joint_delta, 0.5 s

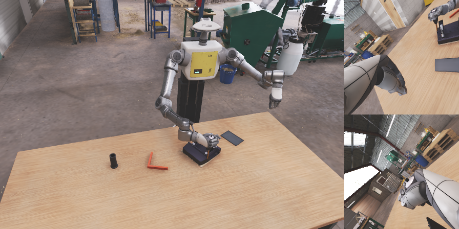R joints 36 27 -15 73 114 -40 14, 773 -108 968, -2 100 3, 100 2 4, 0, tips 22 61 117, 21 38 77, 5 37 76, -10 33 70. L joints 27 52 -7 121 58 -90 17, 606 344 1018, 0 0 -100, -92 40 0, 0, tips 19 -45 122, 20 -56 123, 7 -48 70, -11 -46 63. Torso joints 731. Base. Camera 1713 -692 1892, -78 22 -58, 25 97 4

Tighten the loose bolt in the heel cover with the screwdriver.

R507505506496512469504500t502507496i501511483m500509486r499511490 L498501502503501500501500t500496499i500504498m500500500r500500500 B500500500
